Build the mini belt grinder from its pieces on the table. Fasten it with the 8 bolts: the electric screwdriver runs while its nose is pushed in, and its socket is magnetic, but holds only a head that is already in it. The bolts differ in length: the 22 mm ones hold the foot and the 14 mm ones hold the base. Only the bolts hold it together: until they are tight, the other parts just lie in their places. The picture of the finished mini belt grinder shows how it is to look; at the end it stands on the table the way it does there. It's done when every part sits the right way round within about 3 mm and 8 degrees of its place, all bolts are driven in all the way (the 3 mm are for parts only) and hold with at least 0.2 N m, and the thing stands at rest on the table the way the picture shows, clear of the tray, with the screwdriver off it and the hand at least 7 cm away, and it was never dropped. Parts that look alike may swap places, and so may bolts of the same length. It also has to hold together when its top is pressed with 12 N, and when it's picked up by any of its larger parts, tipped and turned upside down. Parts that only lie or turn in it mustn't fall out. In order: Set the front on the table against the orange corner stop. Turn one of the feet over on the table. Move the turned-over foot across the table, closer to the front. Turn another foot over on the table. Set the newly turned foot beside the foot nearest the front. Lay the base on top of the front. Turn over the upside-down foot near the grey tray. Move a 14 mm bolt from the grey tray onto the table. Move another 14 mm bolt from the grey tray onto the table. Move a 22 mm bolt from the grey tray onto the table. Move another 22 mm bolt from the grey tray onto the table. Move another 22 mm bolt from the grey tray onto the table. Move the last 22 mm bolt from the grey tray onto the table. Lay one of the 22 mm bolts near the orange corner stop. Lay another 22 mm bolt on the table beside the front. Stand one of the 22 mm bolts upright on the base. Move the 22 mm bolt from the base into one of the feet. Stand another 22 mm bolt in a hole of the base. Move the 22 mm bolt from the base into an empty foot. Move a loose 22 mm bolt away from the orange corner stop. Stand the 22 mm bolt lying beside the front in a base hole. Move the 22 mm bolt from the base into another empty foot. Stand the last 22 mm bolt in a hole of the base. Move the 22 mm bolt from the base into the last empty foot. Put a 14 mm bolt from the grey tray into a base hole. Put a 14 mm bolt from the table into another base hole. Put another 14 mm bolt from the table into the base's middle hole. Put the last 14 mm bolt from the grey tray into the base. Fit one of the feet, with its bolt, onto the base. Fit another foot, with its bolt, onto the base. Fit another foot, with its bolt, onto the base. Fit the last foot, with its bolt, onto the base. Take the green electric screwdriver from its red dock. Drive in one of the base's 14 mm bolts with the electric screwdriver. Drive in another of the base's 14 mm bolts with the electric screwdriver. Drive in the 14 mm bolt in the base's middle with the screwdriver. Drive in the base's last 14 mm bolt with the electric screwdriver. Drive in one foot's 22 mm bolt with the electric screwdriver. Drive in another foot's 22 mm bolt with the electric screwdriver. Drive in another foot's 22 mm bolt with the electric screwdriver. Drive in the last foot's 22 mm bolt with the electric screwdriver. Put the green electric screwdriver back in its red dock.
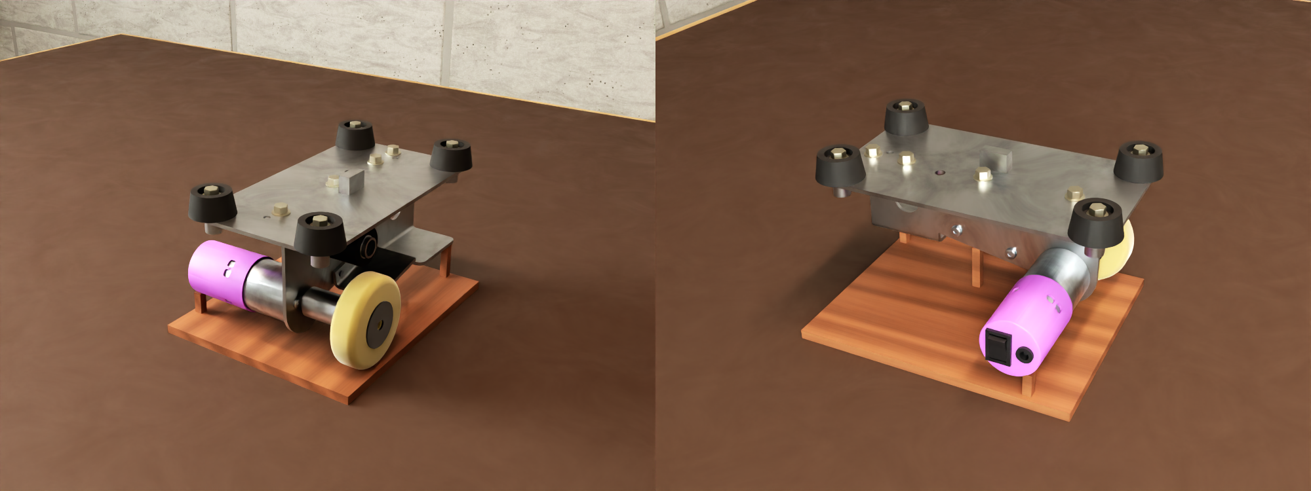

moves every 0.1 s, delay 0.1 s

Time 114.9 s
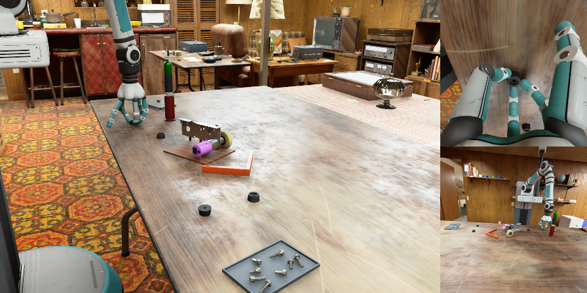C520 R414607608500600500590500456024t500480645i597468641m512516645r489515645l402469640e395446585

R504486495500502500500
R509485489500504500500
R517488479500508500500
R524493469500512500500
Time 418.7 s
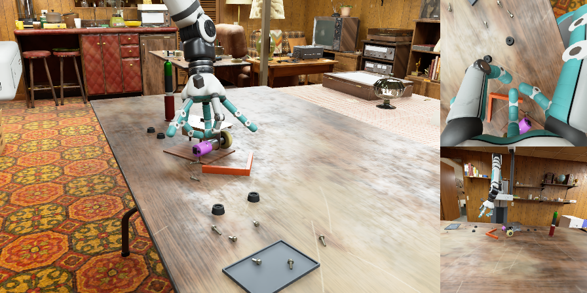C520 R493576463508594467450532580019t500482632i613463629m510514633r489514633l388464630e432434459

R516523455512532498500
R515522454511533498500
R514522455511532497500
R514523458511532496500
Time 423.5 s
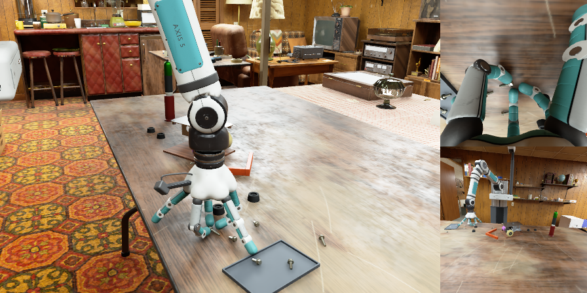C520 R496610421501600499548500588019t500482632i613463629m510514633r489514633l389464631e453454424

Rt500501500m499499500r501499500l497499497
R499500500t500505500m497496500r503496500l497499497
R499500500
Rt500505500m497496499r503496500
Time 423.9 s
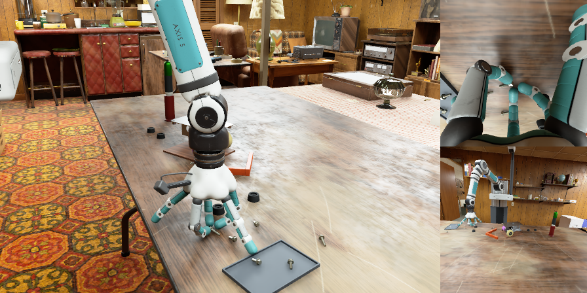C520 R495610421501600499548500588015t500485633i613463629m509512633r491512633l389464631e453454424

Rt500505500m496495499r503496500
Rt500505500r502498500
Rt500499500m497496500r500500499
Rm496495501
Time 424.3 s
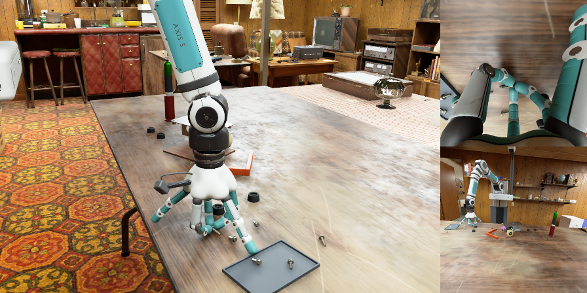C520 R495610421501600500548500588006t500489633i613463629m506507633r492511634l389464631e453454424

Rt500502499m499500499r502497498
Rt500505498i498501502m499500498r503496498l500500501
Ri496501504l503501502
Ri495501504l504502504
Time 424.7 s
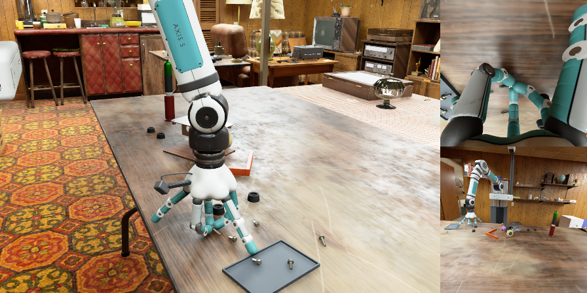C520 R495610421501600500548500588003t500490633i612464630m504506632r493510633l388463630e453454424

R499499500i494502505m499499499r502496497l506502505
R499497500i494502505
R499496500i494502505l506502505
R499497500i494502504l506502505
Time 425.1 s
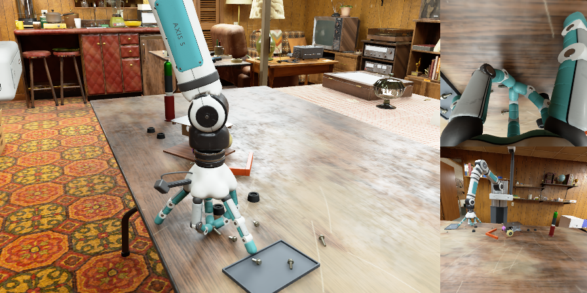C520 R495609421501600500548500588002t500491632i605466635m504505631r493510633l392465633e453454424

Ri494502504l506502505
Ri494502504l506502504
Ri495502503
hold
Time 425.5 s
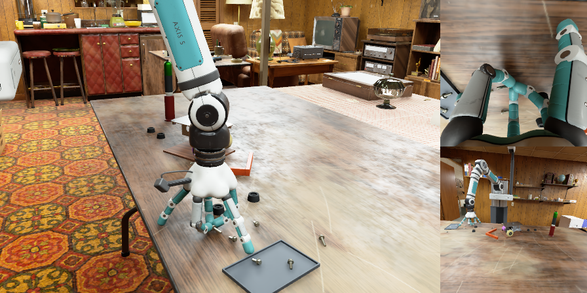C520 R495609421500600500548500588002t500491632i599468640m504505631r494509633l398467638e453453424

Rl504502502
Rl504502503
R499500500
R499502500i499500501l502501501
R499503500
Rt500502499i499500500l501500500
R498502500t500501500i499500500r501498499
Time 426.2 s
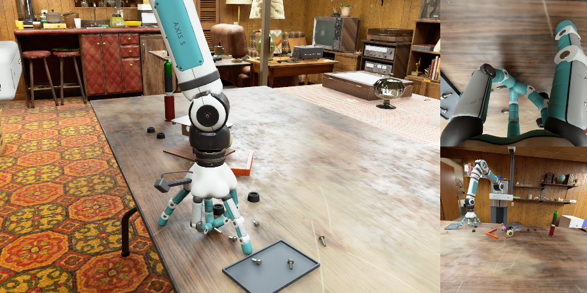C520 R495609421500600500548500588002t500491632i599468640m504505631r494509633l402468640e453454424

Rt500500499r500499500
Rt500499500m500501500r500501500
Rm501501500r499501500
Rt500499500m501502500
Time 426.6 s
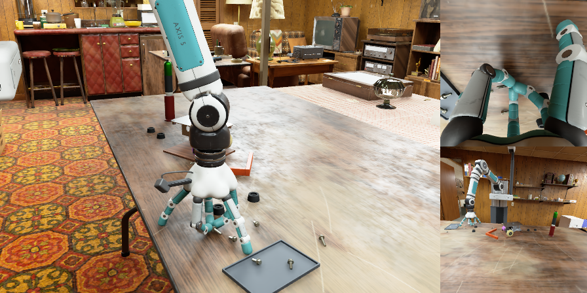C520 R495609421500600500548500588003t500490632i599468639m504505631r493509633l401468640e453454424

Rt500498500m501502500r499502500
Rt500495500m503504500r497504500
Rt500493500i503499498m505507501r496505500l494498496
Ri510497493m505507501r497504500l493498495
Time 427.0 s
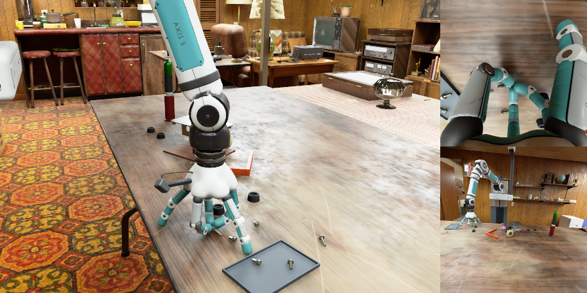C520 R495609421500600500548500588008t500488633i599468639m505507631r492511633l401468640e453454424

Ri511497493r499502500l492497494
Ri511497492l488496490
Ri507498494m501501501l490497492
Ri503499497l489496491
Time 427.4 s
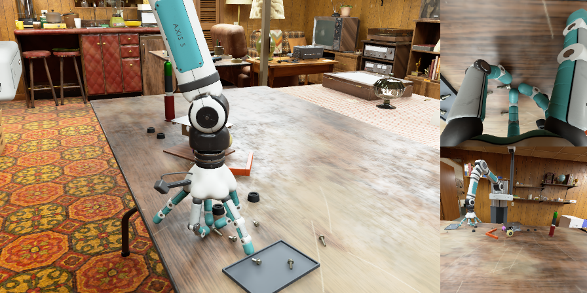C520 R495610421500600500548500588020t500482633i610464632m510514632r489515633l395466635e453454424

Rl490496491
Ri502499498l491496492
Rl489496489
Rl489496489
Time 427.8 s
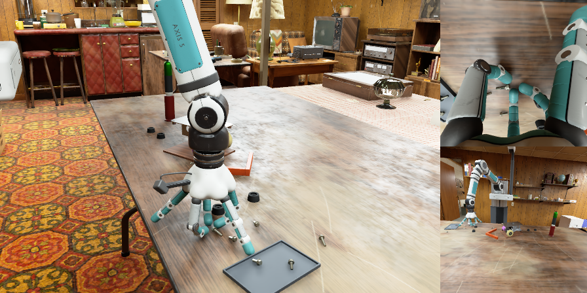C520 R495610422500600501548500588020t500482633i611464631m511514633r489515633l392465634e453454424

Ri501500499l489496488
R501495499l493498493
R500489500l501501501
R503484502l502501502
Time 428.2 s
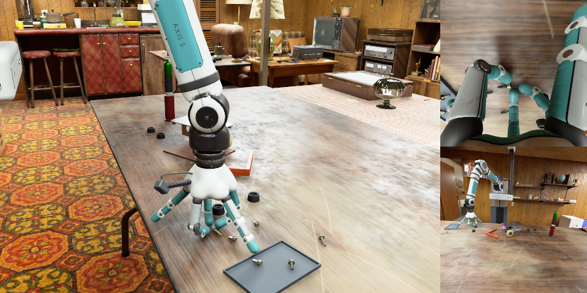C520 R495609421500600500548500588020t500482632i612464630m511514633r489515633l383462625e453454424

R511483504i502499498l504501504
R517486505
R521488505
R519489504i500500499
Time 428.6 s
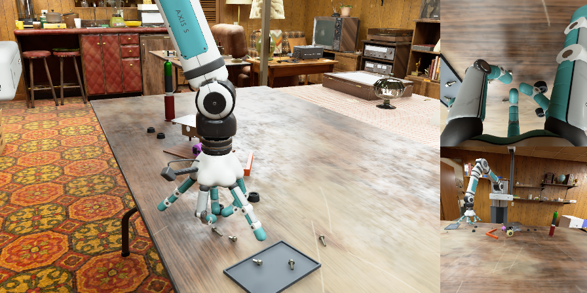C520 R500603423500600500548500588020t500482632i613464630m511514633r489515633l386463628e451451425

R516490503
R510493502
R504496501
Ri500500501
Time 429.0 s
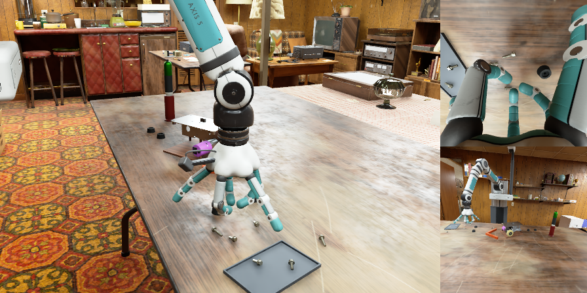C520 R507599424500600500548500588020t500482632i612464629m511514633r489515633l387463629e452451426

hold
Ri500500501
hold
hold
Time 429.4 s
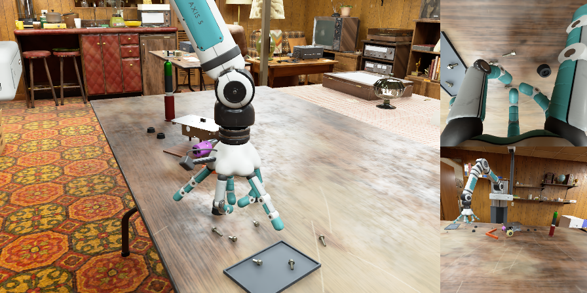C520 R507599424500600500548500588020t500482632i613463629m511514633r489515633l387463629e452451426

Ri501500499
hold
hold
Ri502499498
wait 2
Ri500500499
hold
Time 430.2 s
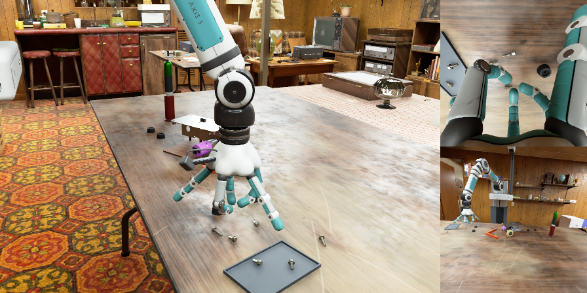C520 R507599424500600500548500588020t500482632i613463629m511514633r489515633l387463629e452451426

hold
hold
Ri502499498
Ri502499498
R496502498
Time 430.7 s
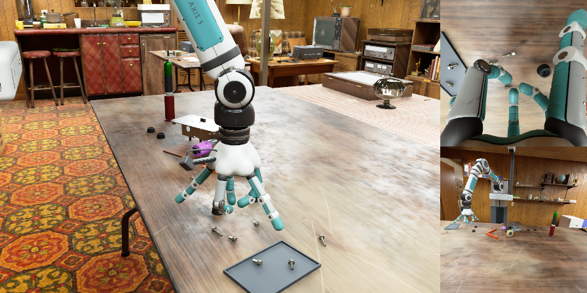C520 R507599424500600500548500588020t500482632i608465633m511514633r489515633l387463629e452451426

R492505497i504499496
R486508495500501500500
R483511494500502500500i503499498
R481512494500502500500
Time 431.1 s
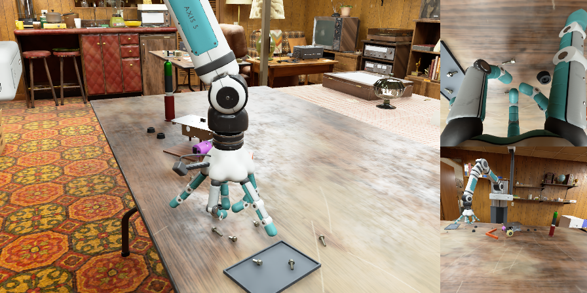C520 R503602423500600500549500587020t500482632i608465633m511514633r489515633l387463629e452451425

R482513495i504499496
R488512498500501500500i503499497
R495512500
R499509500
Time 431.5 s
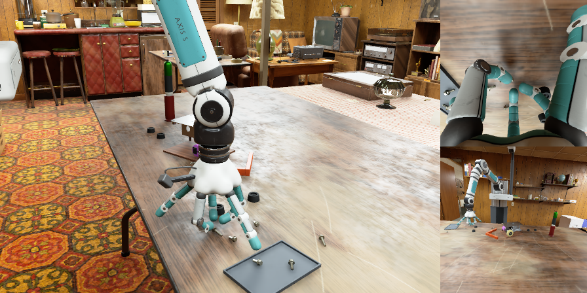C520 R497607421500600500550500586020t500482632i612464630m511514633r489515633l387463629e453453424

R500506499
hold
hold
hold
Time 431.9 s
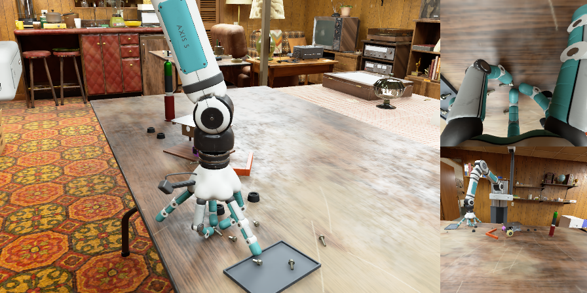C520 R497610421500600500551500586020t500482632i612464629m511514633r489515633l387463629e454455424

hold
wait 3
R499500500
hold
Rt500503500m498498500r502497500
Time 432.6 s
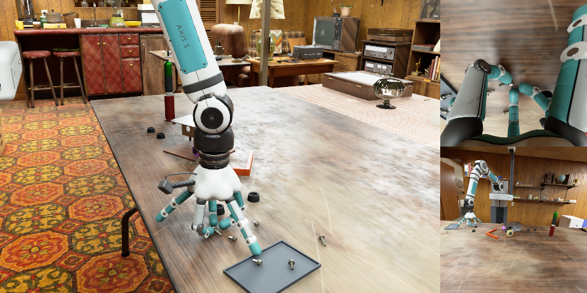C520 R497610421500600500551500586020t500482632i612464629m511514633r489515633l387463629e454455424

Rt500505500m497496500r503496500
Rt500505500m497496500r503496500
Rt500505500m497496500r503495500
Rt500505500m497496500r503495500
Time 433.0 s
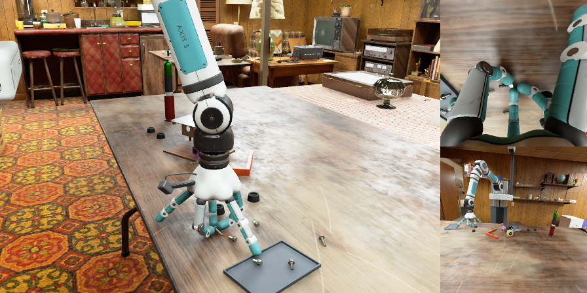C520 R497610421500600500551500586012t500487633i612464629m508511633r492512633l386463628e454455424

Rt500499500m497495500r500499500
Rt500499499m496495499
Rt500499499m495494501r500500498
Rt500503499i499500501m499499498r503497498
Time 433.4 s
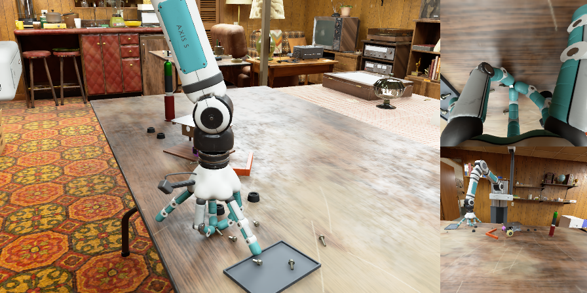C520 R497610421500600500551500586007t500487633i612464629m506507634r492511634l386463628e454455424

Rt500504498i495502504l504501504
Ri494502505r502497498l506502505
Ri494502505m500500499
R499498500t500502499i494502504r501497498l506502505
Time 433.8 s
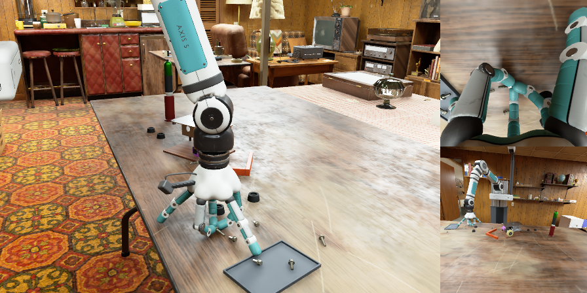C520 R497610421500600500551500586003t500489632i609465633m504505632r494510633l387463629e454455424

R499496500i494502505l506502505
R499496500t500502499i494502504m499500499l506502505
Ri495502504r502497498l506502505
R499499500i494502504l506502505
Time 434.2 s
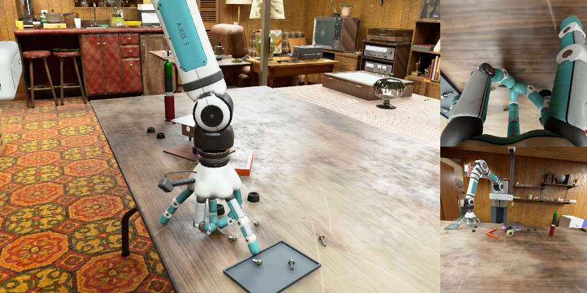C520 R497609421500600500551500586003t500490632i602467638m504505631r494510633l392465633e453454424

Rl506502505
Ri496501502l506502505
R499500500500500500500l506502504
hold
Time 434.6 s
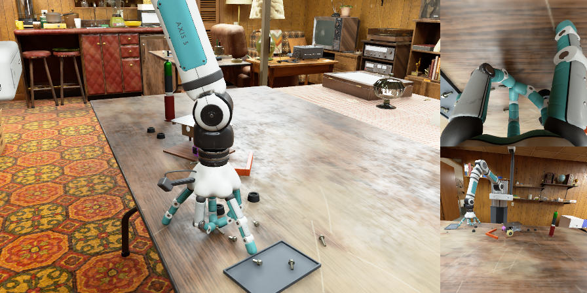C520 R497609421500600500551500586002t500490632i598468640m504505631r494509633l397466637e453454424

Rl504501502
Rt500502499l505502503
Rr501497499l506502504
hold
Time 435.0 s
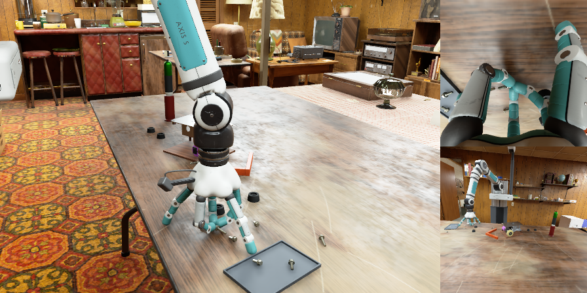C520 R497609421500600500551500586002t500490632i598468640m504505631r494509633l397467637e453454424

hold
R499500500m499500500r502497498l506502504
Rt500502499
hold
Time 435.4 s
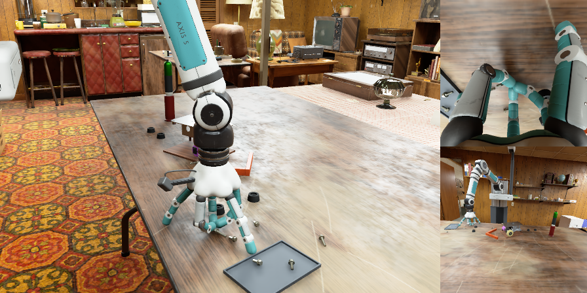C520 R497609421500600499551500586001t500491632i598468640m504505631r494508632l398467638e453454424

Rm498499499l504501502
hold
hold
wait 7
R500501500
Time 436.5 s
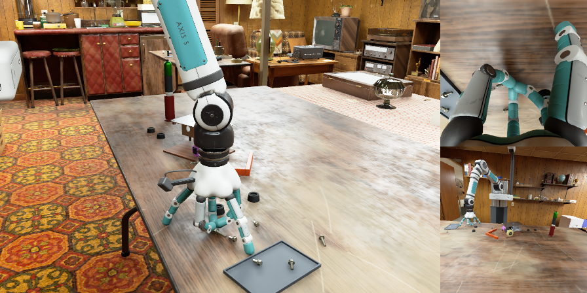C520 R497609421500600500551500586000t500492631i597468640m504505631r494507632l403468640e453454424

R499499500i499500501l501500501
hold
hold
Ri500501500
Ri500501500l500501500
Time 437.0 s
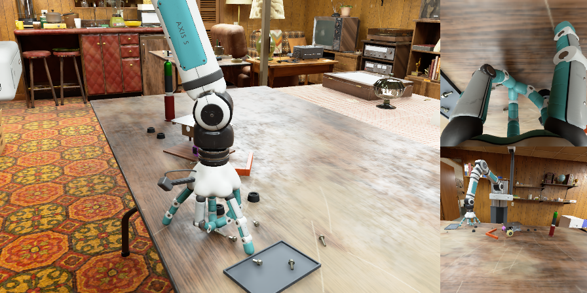C520 R497609421500600500551500586000t500492631i597469641m504505631r494507632l402468641e453454424

Ri500500499m499499500
R499498500m499500500l500500499
R499493499t500498500i503499498m501503500r500501499l496498497
R500488499t500493501i509497495m504507501r497505500l490496493
R507485501t500491501i515495490m506509501r495507500l486496490
R516486504i512496491m505508501r496506501l489497491
